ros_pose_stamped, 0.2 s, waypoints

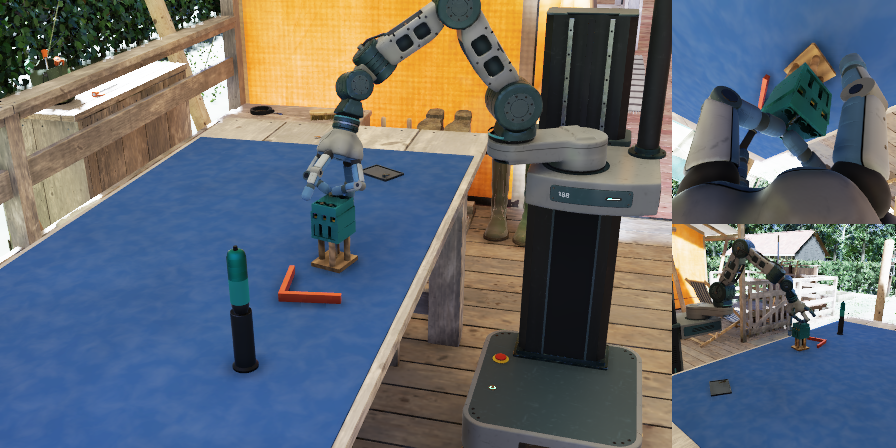R 417 -505 152, 45 -10 -89, 23 97 0, 3, tips 0 -11 127, 97 0 156, 0 11 127, -97 0 155. Base. Camera 1998 70 823, -86 -31 -40, -32 95 -3
pose: {position: {x: 0.4173, y: -0.5053, z: 0.1516}, orientation: {x: 0.112, y: 0.965, z: -0.027, w: 0.234}}
gripper: {position: 0.0031}
thumb: {thumb_x: 0.0000, thumb_y: -0.0108, thumb_z: 0.1272}
index: {index_x: 0.0973, index_y: 0.0000, index_z: 0.1561}
middle: {middle_x: 0.0000, middle_y: 0.0114, middle_z: 0.1269}
ring: {ring_x: -0.0972, ring_y: 0.0000, ring_z: 0.1554}
base: {forward: 0.0000, left: 0.0000, turn_left: 0.000}

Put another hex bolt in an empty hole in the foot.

pose: {position: {x: 0.4166, y: -0.5063, z: 0.1494}, orientation: {x: 0.112, y: 0.965, z: -0.027, w: 0.234}}
gripper: {position: 0.0001}
thumb: {thumb_x: 0.0000, thumb_y: -0.0084, thumb_z: 0.1249}
index: {index_x: 0.0981, index_y: 0.0000, index_z: 0.1556}
middle: {middle_x: 0.0000, middle_y: 0.0076, middle_z: 0.1237}
base: {forward: 0.0001, left: 0.0000, turn_left: 0.000}
